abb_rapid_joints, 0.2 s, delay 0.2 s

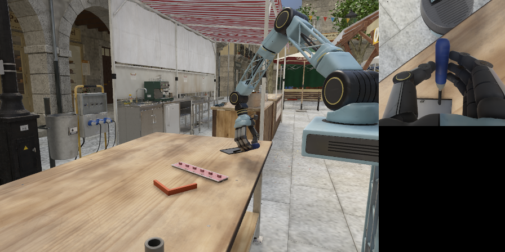R joints 51 48 21 103 -21 56 -79, 504 -337 839, -34 19 -92, 50 87 0, 25, tips 0 -26 175, 30 23 178, 0 23 178, -30 23 177. Torso joints 513. Base. Camera 82 1012 1177, 51 -84 -16, -86 -52 0
MoveAbsJ [51.4,48.3,20.6,102.9,-20.7,56.3,-79.1], vmax, fine, tool0;
g_MoveTo 25.2;
Set_thumb [0.0,-25.6,175.3];
Set_index [30.3,22.9,177.7];
Set_middle [0.0,23.0,177.5];
Set_ring [-30.3,22.9,177.4];
Set_torso [513.1];
Set_base [0.0,0.0,0.0];

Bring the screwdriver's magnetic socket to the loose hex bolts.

MoveAbsJ [51.1,48.7,20.6,101.7,-20.7,56.8,-79.1], vmax, fine, tool0;
g_MoveTo 10.4;
Set_thumb [0.0,-2.0,165.4];
Set_index [30.3,10.1,173.0];
Set_middle [0.0,9.9,172.5];
Set_ring [-30.3,8.2,171.6];
